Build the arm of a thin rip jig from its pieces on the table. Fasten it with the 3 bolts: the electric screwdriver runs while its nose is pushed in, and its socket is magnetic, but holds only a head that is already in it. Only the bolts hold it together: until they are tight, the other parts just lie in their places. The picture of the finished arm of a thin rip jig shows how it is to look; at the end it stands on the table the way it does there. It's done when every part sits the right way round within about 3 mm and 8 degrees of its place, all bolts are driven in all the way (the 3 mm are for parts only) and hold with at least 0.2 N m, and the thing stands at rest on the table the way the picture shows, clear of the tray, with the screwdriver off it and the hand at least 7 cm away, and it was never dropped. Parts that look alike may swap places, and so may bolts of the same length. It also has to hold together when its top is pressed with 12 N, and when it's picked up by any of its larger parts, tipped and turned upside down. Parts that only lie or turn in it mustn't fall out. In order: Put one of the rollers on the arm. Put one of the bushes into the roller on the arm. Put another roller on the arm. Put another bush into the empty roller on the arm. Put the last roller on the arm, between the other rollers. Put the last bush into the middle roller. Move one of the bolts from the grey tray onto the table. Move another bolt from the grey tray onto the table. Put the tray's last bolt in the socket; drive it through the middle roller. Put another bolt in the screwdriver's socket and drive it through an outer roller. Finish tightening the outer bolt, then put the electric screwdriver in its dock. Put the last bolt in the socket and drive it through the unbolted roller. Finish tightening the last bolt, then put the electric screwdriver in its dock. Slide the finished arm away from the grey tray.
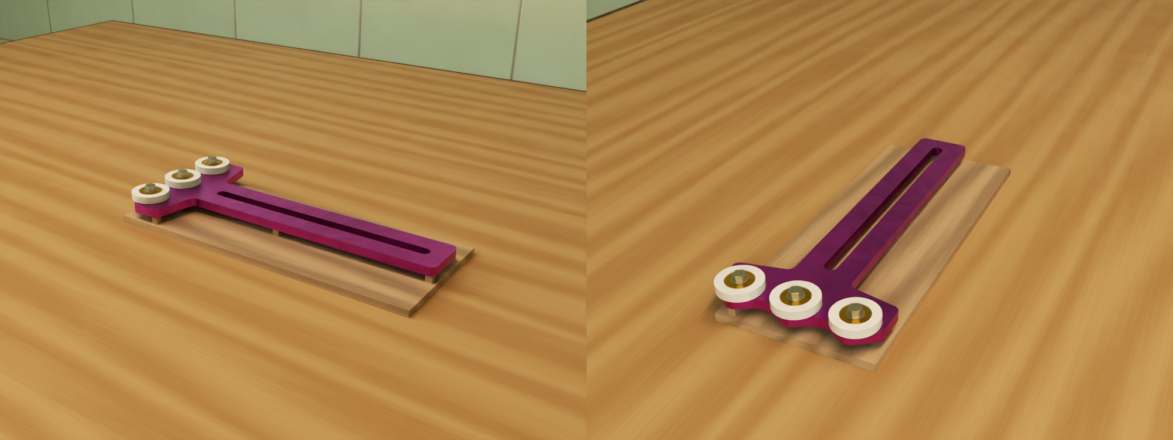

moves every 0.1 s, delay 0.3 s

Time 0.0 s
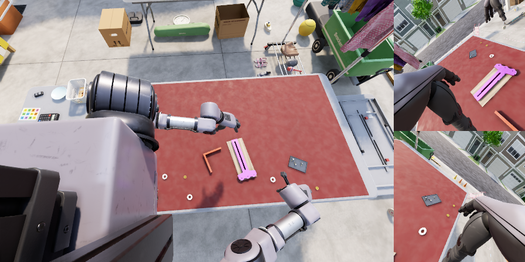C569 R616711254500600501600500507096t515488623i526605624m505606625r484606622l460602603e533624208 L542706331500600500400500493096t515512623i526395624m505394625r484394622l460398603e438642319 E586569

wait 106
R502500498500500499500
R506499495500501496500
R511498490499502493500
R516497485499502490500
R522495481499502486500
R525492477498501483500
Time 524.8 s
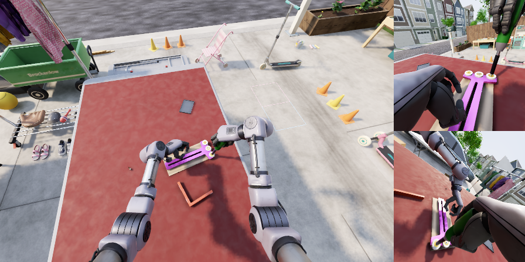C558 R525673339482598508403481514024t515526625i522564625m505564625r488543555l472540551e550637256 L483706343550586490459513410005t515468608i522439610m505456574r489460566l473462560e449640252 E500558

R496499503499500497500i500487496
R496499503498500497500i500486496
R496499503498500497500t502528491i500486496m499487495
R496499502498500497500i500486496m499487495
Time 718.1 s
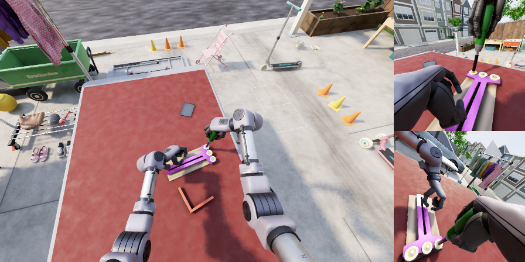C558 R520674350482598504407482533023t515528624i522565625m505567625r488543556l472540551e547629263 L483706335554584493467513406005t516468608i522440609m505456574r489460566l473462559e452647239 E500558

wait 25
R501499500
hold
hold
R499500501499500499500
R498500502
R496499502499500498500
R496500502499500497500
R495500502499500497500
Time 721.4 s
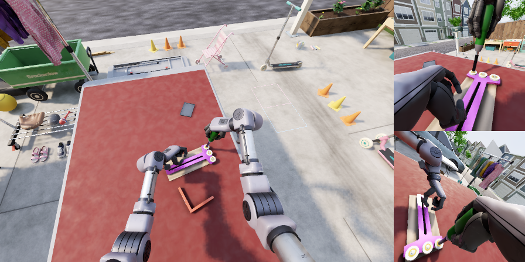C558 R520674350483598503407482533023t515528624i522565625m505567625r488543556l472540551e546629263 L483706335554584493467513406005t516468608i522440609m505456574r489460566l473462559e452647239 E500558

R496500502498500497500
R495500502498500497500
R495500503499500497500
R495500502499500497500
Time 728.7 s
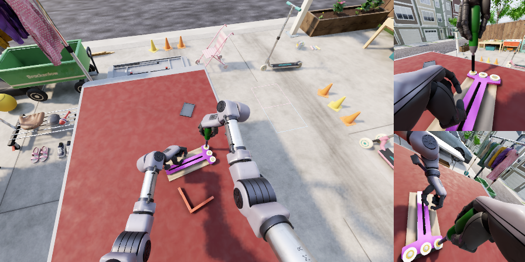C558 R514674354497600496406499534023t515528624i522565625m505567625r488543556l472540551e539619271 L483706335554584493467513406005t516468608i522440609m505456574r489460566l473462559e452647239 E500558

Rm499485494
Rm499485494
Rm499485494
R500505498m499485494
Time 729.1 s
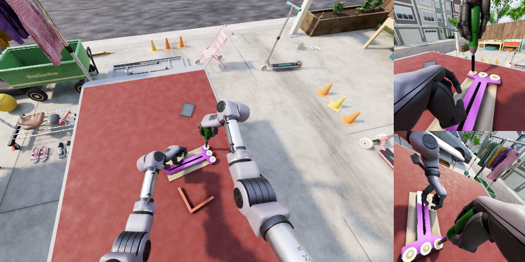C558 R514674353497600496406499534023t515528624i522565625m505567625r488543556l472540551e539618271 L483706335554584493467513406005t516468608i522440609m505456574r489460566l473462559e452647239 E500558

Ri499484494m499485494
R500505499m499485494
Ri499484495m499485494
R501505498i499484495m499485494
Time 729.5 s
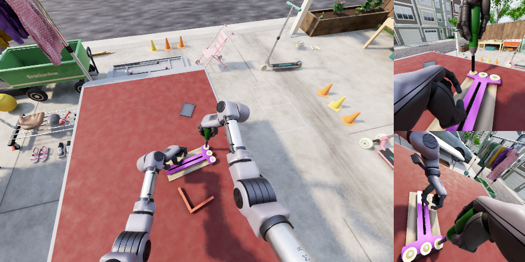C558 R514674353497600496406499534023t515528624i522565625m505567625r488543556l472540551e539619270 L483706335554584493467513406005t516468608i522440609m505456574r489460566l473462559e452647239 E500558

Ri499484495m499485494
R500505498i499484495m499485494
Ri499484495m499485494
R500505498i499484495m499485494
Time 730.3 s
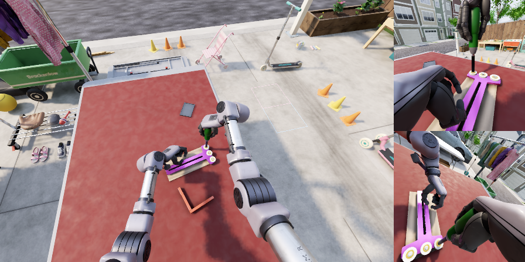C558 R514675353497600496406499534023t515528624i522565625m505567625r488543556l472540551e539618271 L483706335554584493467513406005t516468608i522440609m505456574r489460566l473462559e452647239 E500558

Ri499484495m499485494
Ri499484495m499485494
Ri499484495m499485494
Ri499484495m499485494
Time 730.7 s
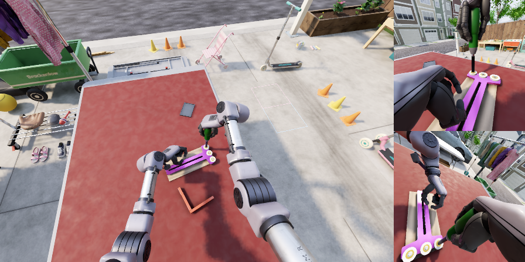C558 R514675354497600496406499534023t515528624i522565625m505567625r488543556l472540551e539618271 L483706335554584493467513406005t516468608i522440609m505456574r489460566l473462559e452647239 E500558

Ri499484495m499485494
Ri499484495m499485494
Ri499484495m499485494
R500505498i499484495m499485494
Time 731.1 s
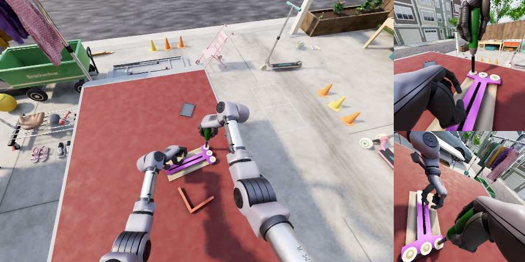C558 R514675354497600496406499534023t515528624i522565625m505567625r488543556l472540551e539618271 L483706335554584493467513406005t516468608i522440609m505456574r489460566l473462559e452647239 E500558

R500506498i499484495m499485494
Ri499484495m499485494
Ri499484495m499485494
Ri499484495m499485494
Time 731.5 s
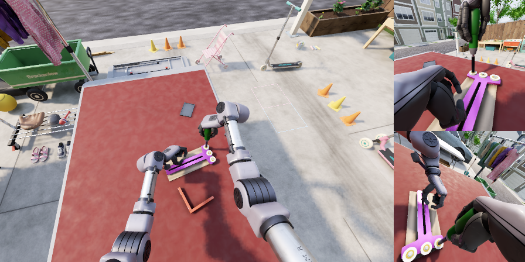C558 R513675353497600496406499534023t515528624i522565625m505567625r488543556l472540551e539618271 L483706335554584493467513406005t516468608i522440609m505456574r489460566l473462559e452647239 E500558

Ri499484495m499485494
Ri499484495m499485494
R501505499500501500500t508531488i500486495
Ri500487496m499484494
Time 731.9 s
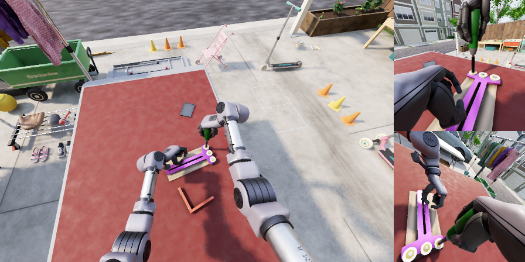C558 R513676353497600496406499534023t514528624i522565625m505567625r488543556l472540551e539618271 L483706335554584493467513406005t516468608i522440609m505456574r489460566l473462559e452647239 E500558

Rt511531489i500487496m499484494
Rt511532488i500487496
Rt512532488m499484493
Ri500487496
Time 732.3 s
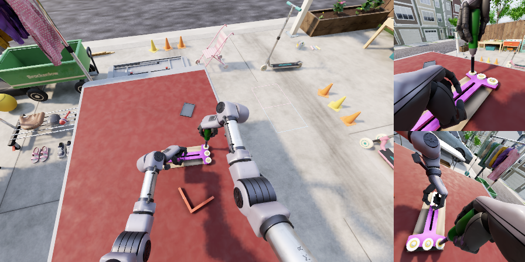C558 R513676353497600495406499533023t510528623i522563625m505568625r488543556l472540551e539618271 L483706335554584493467513406005t516468608i522440609m505456574r489460566l473462559e452647239 E500558

R502504499i500487496
Rt512532488m499484494
Rt513532488m499484494
Rm499484494
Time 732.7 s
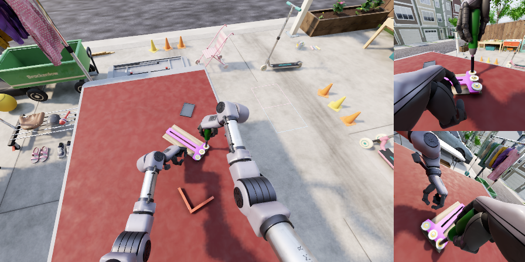C558 R513676353497600496406499533023t510528624i522563625m505568625r488543556l472540551e539618271 L483706335554584493467513406005t516468608i522440609m505456574r489460566l473462559e452647239 E500558

Rm499484494
Rt505530488i499483494m499485494
Rt502530488m499486494
Rm499486494
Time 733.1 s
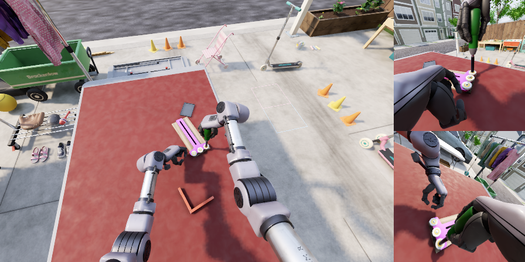C558 R514676354497600496406498534023t518528624i522566626m505567625r488543556l472540551e539618271 L483706335554584493467513406005t516468608i522440609m505456574r489460566l473462559e452647239 E500558

Ri499483494m499486494
Ri499483494m499486494
Rt501530488i499483494m499486494
Rm499486495
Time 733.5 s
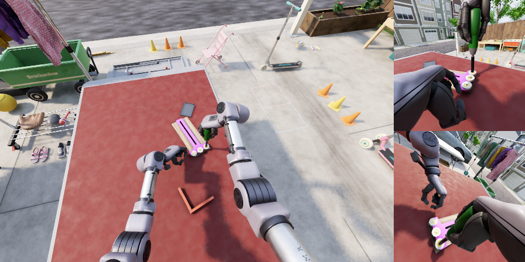C558 R514676354497600496406498534023t519528624i522566625m505566625r488543556l472540551e539619270 L483706335554584493467513406005t516468608i522440609m505456574r489460566l473462559e452647239 E500558

Ri499483495m499486495
Ri499483495
Rt501530488i499483495m499486494
Ri499483494m499485494
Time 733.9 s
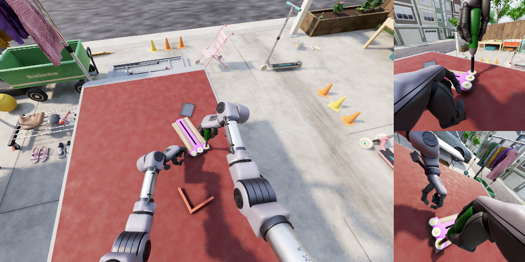C558 R514676354497600496406498534023t518528624i522566625m505566625r488543556l472540551e539619270 L483706335554584493467513406005t516468608i522440609m505456574r489460566l473462559e452647239 E500558

Ri499483494m499485494
R500505498i499483494m499485494
Ri499483495m499485494
Ri499484495m499485494
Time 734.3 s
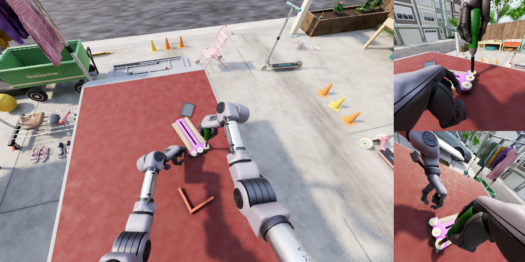C558 R514676354497600496406498535023t517528624i522566625m505567625r488543556l472540551e539619270 L483706335554584493467513406005t516468608i522440609m505456574r489460566l473462559e452647239 E500558

Ri499484495m499485494
Ri499483494m499485494
Rt501530488i499483494m499485494
Ri499483495m499485494
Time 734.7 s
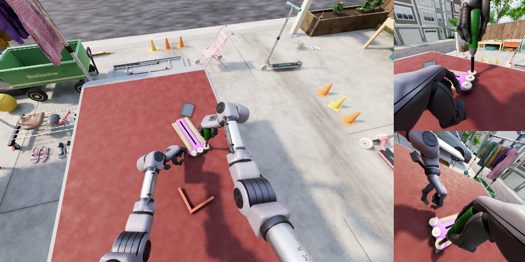C558 R514676354497600496406498535023t517528624i522566625m505567625r488543556l472540551e539619271 L483706335554584493467513406005t516468608i522440609m505456574r489460566l473462559e452647239 E500558

Ri499484495m499485494
Ri499484495m499485494
Rt503530488i499484495m499485494
Ri499484495m499485494
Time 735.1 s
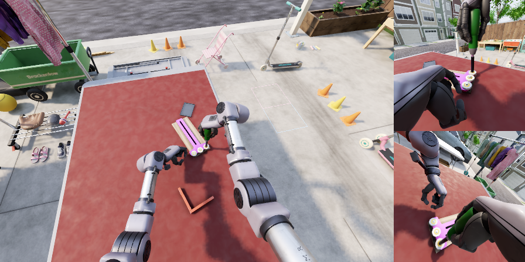C558 R513676354497600496406498535023t515528624i522565625m505567625r488543556l472540551e539618271 L483706335554584493467513406005t516468608i522440609m505456574r489460566l473462559e452647239 E500558

Ri499484495m499485494
Ri499484495m499485494
Ri499484495m499485494
Ri499484495m499485494
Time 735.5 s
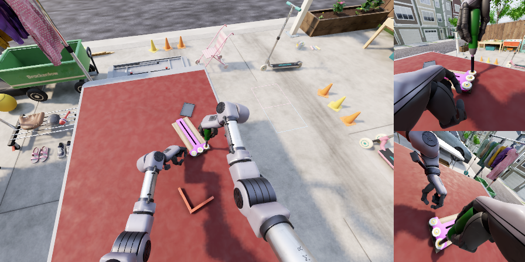C558 R513676354497600496406498534023t515528624i522565625m505567625r488543556l472540551e539618271 L483706335554584493467513406005t516468608i522440609m505456574r489460566l473462559e452647239 E500558

Ri499484495m499485494
Ri499484495m499485494
Ri499484495m499485494
Ri499484495m499485494
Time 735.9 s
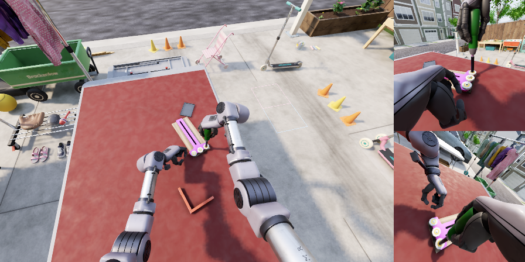C558 R513676354497600496406498534023t515528624i522565625m505567625r488543556l472540551e539618271 L483706335554584493467513406005t516468608i522440609m505456574r489460566l473462559e452647239 E500558

Ri499484495m499485494
Ri499484495m499485494
Ri499484495m499485494
Ri499484495m499485494
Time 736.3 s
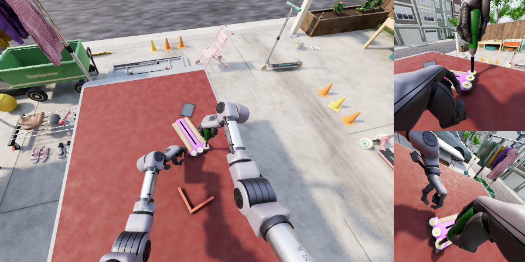C558 R513676354497600496406498534023t515528624i522565625m505567625r488543556l472540551e539618271 L483706335554584493467513406005t516468608i522440609m505456574r489460566l473462559e452647239 E500558

Ri499484495m499485494
Ri499484495m499485494
Ri499484495m499485494
Ri499484495m499485494
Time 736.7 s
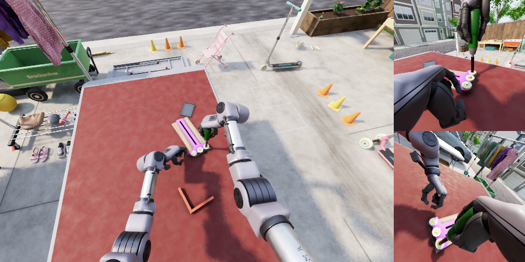C558 R513676354497600496406498534023t515528624i522565625m505567625r488543556l472540551e539618271 L483706335554584493467513406005t516468608i522440609m505456574r489460566l473462559e452647239 E500558

Ri499484495m499485494
Ri499484495m499485494
Ri499484495m499485494
Ri500484495m499485494
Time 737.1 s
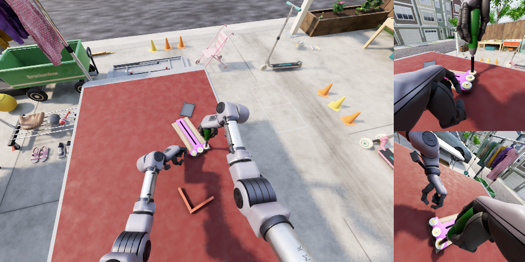C558 R513676354497600496406498534023t515528624i522565625m505567625r488543556l472540551e539618271 L483706335554584493467513406005t516468608i522440609m505456574r489460566l473462559e452647239 E500558

Ri500484495m499485494
R501503498i500484495m499485494
R501501498i500484495m499485494
R500499498i500484495m499485494
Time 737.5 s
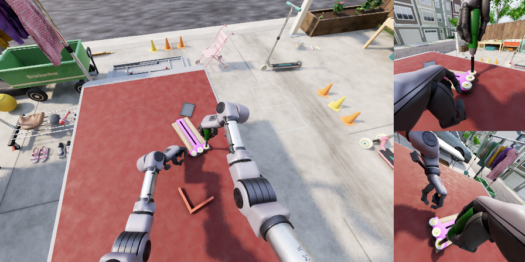C558 R513676354497600496406498534023t515528624i522565625m505567625r488543556l472540551e539618271 L483706335554584493467513406005t516468608i522440609m505456574r489460566l473462559e452647239 E500558

R500500498i499484495
Ri500484495m499484494
Ri500484495m499484494
Ri500484495m499484494
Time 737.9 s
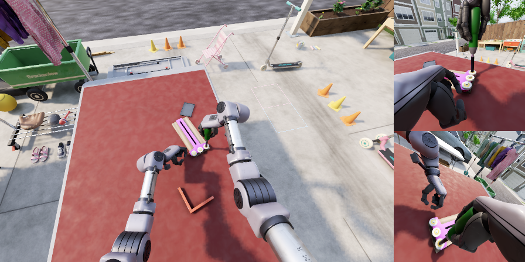C558 R514675353497600496406499535023t515528624i522565625m505567625r488543556l472540551e539619270 L483706335554584493467513406005t516468608i522440609m505456574r489460566l473462559e452647239 E500558

Ri500484495m499484494
Ri500484495m499484494
Ri500484495m499484494
Ri500484495m499484494
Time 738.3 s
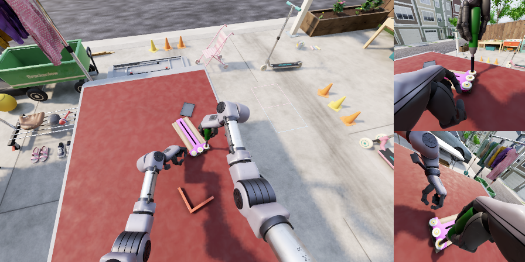C558 R514675353497600496406498535023t515528624i522565625m505567625r488543556l472540551e539619270 L483706335554584493467513406005t516468608i522440609m505456574r489460566l473462559e452647239 E500558

Ri500484495m499484494
Ri500484495m499484494
Ri500484495m499484494
Ri500484495m499484494
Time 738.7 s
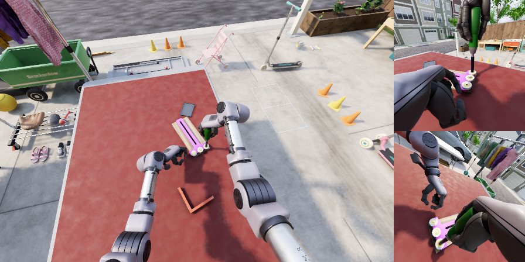C558 R514675353497600496406498535023t515528624i522565625m505567625r488543556l472540551e539619270 L483706335554584493467513406005t516468608i522440609m505456574r489460566l473462559e452647239 E500558

Ri500484495m499484494
Ri500484495m499484494
Ri500484494
hold
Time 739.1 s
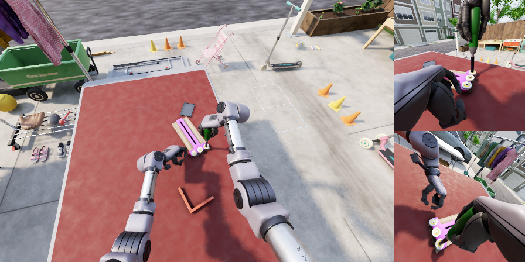C558 R514675353497600496406498535023t515528624i522565625m505567625r488543556l472540551e539619270 L483706335554584493467513406005t516468608i522440609m505456574r489460566l473462559e452647239 E500558

Ri500484495m499484494
Ri500484495m499484494
Ri500484495
Ri500484495m499484494
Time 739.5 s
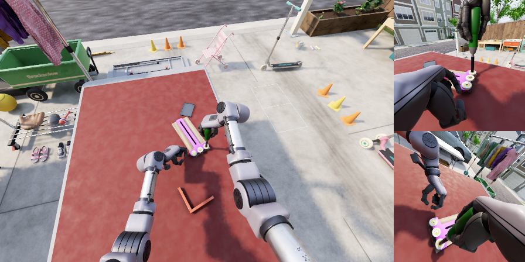C558 R514675353497600496406498535023t515528624i522565625m505567625r488543556l472540551e539619270 L483706335554584493467513406005t516468608i522440609m505456574r489460566l473462559e452647239 E500558

Ri500484495m499484494
Ri500484495m499484494
Ri500484495m499484494
Ri500484495m499484494
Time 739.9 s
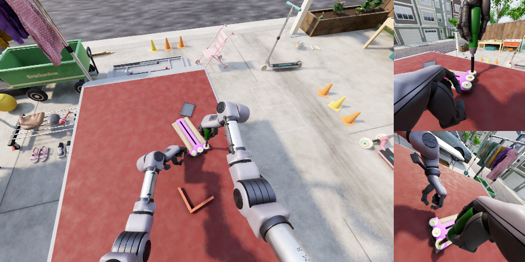C558 R514675353497600496406498535023t515528624i522565625m505567625r488543556l472540551e539619270 L483706335554584493467513406005t516468608i522440609m505456574r489460566l473462559e452647239 E500558

Ri500484495
Ri500484495m499484493
Ri500484495m499484493
Ri500484495
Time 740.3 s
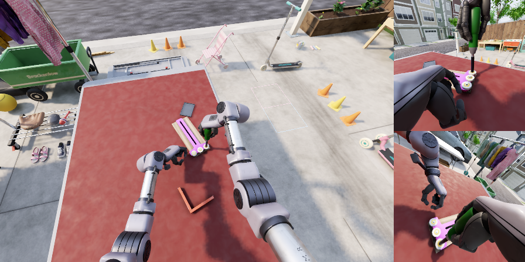C558 R514675353497600496406499534023t515528624i522565625m505567625r488543556l472540551e539619270 L483706335554584493467513406005t516468608i522440609m505456574r489460566l473462559e452647239 E500558

Ri500484495m499484494
Ri500484495m499484494
Rt504530488i500484495m499484494
Ri500484495m499484494
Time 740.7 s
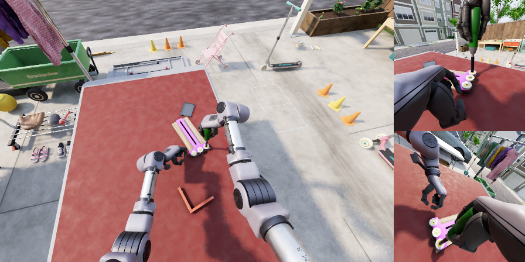C558 R514675353497600496406499534023t515528624i522565625m505567625r488543556l472540551e539619270 L483706335554584493467513406005t516468608i522440609m505456574r489460566l473462559e452647239 E500558

Ri500484495m499484494
Ri500484495
Ri500484495
Ri500484495m499484493
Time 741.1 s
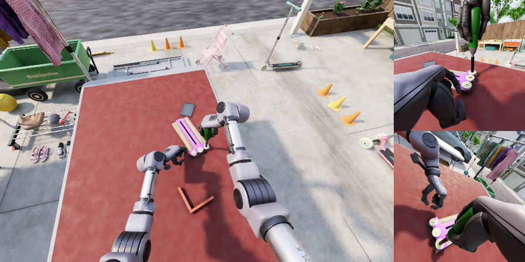C558 R514675353497600496406499534023t515528624i522565625m505567625r488543556l472540551e539619270 L483706335554584493467513406005t516468608i522440609m505456574r489460566l473462559e452647239 E500558

Ri500484495m499484493
Ri500484495
Ri500484495m499484494
Ri500484495m499484494
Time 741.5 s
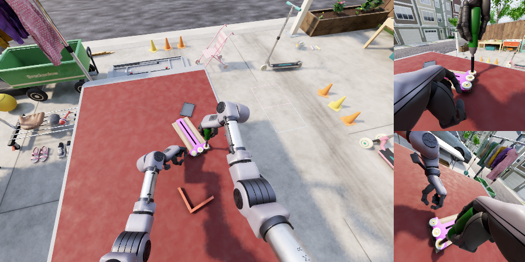C558 R514675353497600496406499534023t515528624i522565625m505567625r488543556l472540551e539619270 L483706335554584493467513406005t516468608i522440609m505456574r489460566l473462559e452647239 E500558

Ri500484495m499484494
Ri500484495m499484494
Ri500484495m499484494
Ri500484495
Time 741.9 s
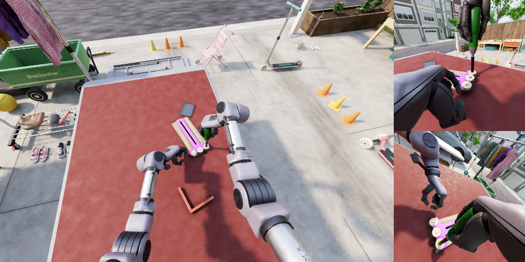C558 R514675353497600496406499534023t515528624i522565625m505567625r488543556l472540551e539619270 L483706335554584493467513406005t516468608i522440609m505456574r489460566l473462559e452647239 E500558

Ri500484495m499484493
Ri500484495m499484493
Ri500484495
Ri500484495m499484494
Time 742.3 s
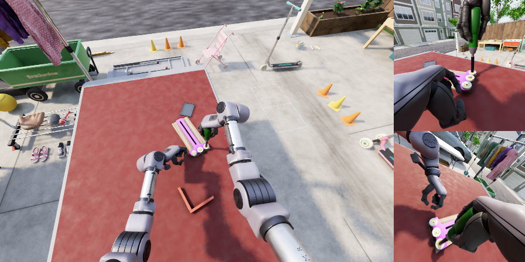C558 R514675353497600496406499534023t515528624i522565625m505567625r488543556l472540551e539619270 L483706335554584493467513406005t516468608i522440609m505456574r489460566l473462559e452647239 E500558

Ri500484495m499484494
Ri500484495m499484494
Ri500484495m499484494
Ri500484495
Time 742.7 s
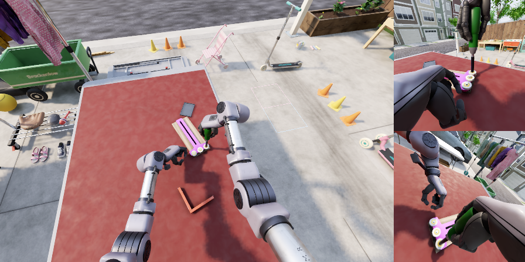C558 R514675353497600496406499534023t515528624i522565625m505567625r488543556l472540551e539619270 L483706335554584493467513406005t516468608i522440609m505456574r489460566l473462559e452647239 E500558

Ri500484495m499484493
Ri500484495m499484493
Ri500484495m499484493
Ri500484495m499484494
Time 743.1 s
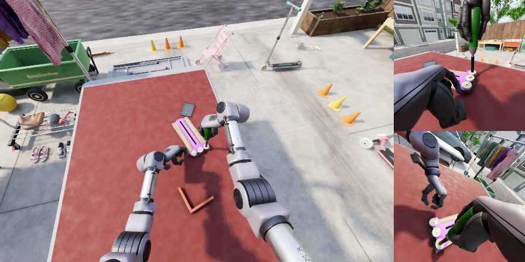C558 R514675353497600496406499534023t515528624i522565625m505567625r488543556l472540551e539619270 L483706335554584493467513406005t516468608i522440609m505456574r489460566l473462559e452647239 E500558

Ri500484495m499484494
Ri500484495m499484494
Ri500484495
R500500499i500484495m499484493
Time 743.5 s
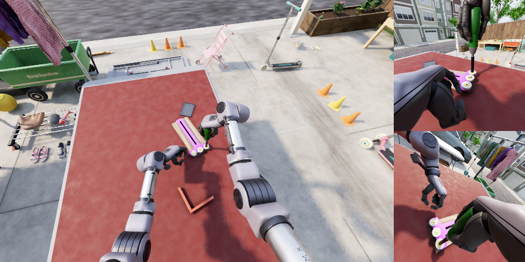C558 R514675353497600496406499534023t515528624i522565625m505567625r488543556l472540551e539619270 L483706335554584493467513406005t516468608i522440609m505456574r489460566l473462559e452647239 E500558

Rt503527490i499486495m500486494
Rt501513497i500493499m499493498
Rt500499500i500501500m500500501
Rm500501500
